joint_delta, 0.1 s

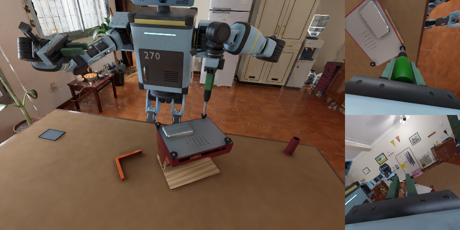R joints 70 33 -32 75 -43 69 -42, 549 -141 521, 2 99 10, 94 2 -34, 18. L joints 96 64 -71 126 -82 104 -36, 346 285 362, 1 0 -100, -99 16 -1, 38. Torso joints 510. Base. Camera 1050 252 649, -82 -15 -55, -20 98 3

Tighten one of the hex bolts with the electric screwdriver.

R501500500500500500500500 L496502498501496496497462
